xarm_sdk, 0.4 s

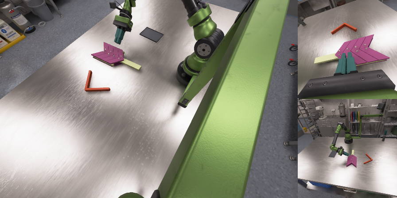R 456 68 848, -6 83 -55, 100 2 -9, 6. Camera 11 450 1282, 21 -34 -92, -85 -52 0
arm.set_servo_cartesian([456.3, 68.2, 848.4, -171.1, -55.9, 83.7])
arm.set_gripper_position(55)

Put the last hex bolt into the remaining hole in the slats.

arm.set_servo_cartesian([453.5, 108.1, 834.1, -147.3, -79.0, 60.5])
arm.set_gripper_position(34)
